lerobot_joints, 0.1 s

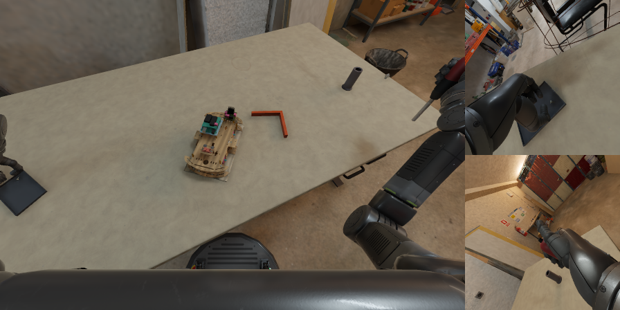R joints 27 18 37 99 28 -42 68, 566 -556 302, 97 24 0, 24 -97 0, 0, tips 66 95 79, 21 45 87, 5 39 80, -11 38 77, -31 58 81. L joints 36 60 -20 51 26 -98 108, 342 731 30, 0 0 -100, 68 -73 0, 6, tips 18 -32 107, 18 -62 108, 6 -43 74, -10 -40 66, -22 -39 59. Torso joints 269. Base. Head 0 55. Camera 93 1 583, 52 0 -85, 0 -100 0
{"right_j1.pos": 27.3, "right_j2.pos": 18.4, "right_j3.pos": 37.2, "right_j4.pos": 99.1, "right_j5.pos": 27.6, "right_j6.pos": -42.4, "right_j7.pos": 68.3, "right_grip.pos": 0, "right_thumb_x.pos": 66.2, "right_thumb_y.pos": 95.4, "right_thumb_z.pos": 78.6, "right_index_x.pos": 21.3, "right_index_y.pos": 45.3, "right_index_z.pos": 86.5, "right_middle_x.pos": 5.3, "right_middle_y.pos": 39.2, "right_middle_z.pos": 80.3, "right_ring_x.pos": -11.4, "right_ring_y.pos": 37.8, "right_ring_z.pos": 77.0, "right_little_x.pos": -30.8, "right_little_y.pos": 58.3, "right_little_z.pos": 81.4, "left_j1.pos": 36.0, "left_j2.pos": 60.3, "left_j3.pos": -20.4, "left_j4.pos": 51.3, "left_j5.pos": 25.7, "left_j6.pos": -98.1, "left_j7.pos": 107.5, "left_grip.pos": 6, "left_thumb_x.pos": 17.6, "left_thumb_y.pos": -31.7, "left_thumb_z.pos": 106.7, "left_index_x.pos": 18.1, "left_index_y.pos": -61.9, "left_index_z.pos": 107.7, "left_middle_x.pos": 6.4, "left_middle_y.pos": -43.5, "left_middle_z.pos": 73.9, "left_ring_x.pos": -10.0, "left_ring_y.pos": -39.9, "left_ring_z.pos": 65.7, "left_little_x.pos": -21.8, "left_little_y.pos": -39.4, "left_little_z.pos": 59.2, "t1.pos": 268.7, "forward.pos": 0.0, "left.pos": 0.0, "turn_left.pos": 0.0, "pan.pos": 0.1, "tilt.pos": 54.9}

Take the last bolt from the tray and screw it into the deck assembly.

{"right_j1.pos": 27.3, "right_j2.pos": 18.5, "right_j3.pos": 37.2, "right_j4.pos": 99.1, "right_j5.pos": 27.4, "right_j6.pos": -42.7, "right_j7.pos": 68.3, "right_grip.pos": 0, "right_thumb_x.pos": 64.0, "right_thumb_y.pos": 96.0, "right_thumb_z.pos": 79.6, "right_index_x.pos": 21.4, "right_index_y.pos": 45.8, "right_index_z.pos": 83.6, "right_middle_x.pos": 5.6, "right_middle_y.pos": 39.8, "right_middle_z.pos": 76.8, "right_ring_x.pos": -11.4, "right_ring_y.pos": 37.7, "right_ring_z.pos": 75.2, "right_little_x.pos": -30.8, "right_little_y.pos": 59.0, "right_little_z.pos": 82.1, "left_j1.pos": 39.2, "left_j2.pos": 58.1, "left_j3.pos": -21.9, "left_j4.pos": 45.6, "left_j5.pos": 23.7, "left_j6.pos": -94.9, "left_j7.pos": 106.2, "left_grip.pos": 6, "left_thumb_x.pos": 17.6, "left_thumb_y.pos": -31.5, "left_thumb_z.pos": 106.8, "left_index_x.pos": 18.0, "left_index_y.pos": -62.0, "left_index_z.pos": 107.6, "left_middle_x.pos": 6.4, "left_middle_y.pos": -43.1, "left_middle_z.pos": 74.2, "left_ring_x.pos": -10.0, "left_ring_y.pos": -40.5, "left_ring_z.pos": 65.2, "left_little_x.pos": -21.7, "left_little_y.pos": -40.3, "left_little_z.pos": 58.5, "t1.pos": 268.7, "forward.pos": 0.0, "left.pos": 0.1, "turn_left.pos": 0.0, "pan.pos": 0.0, "tilt.pos": 54.9}
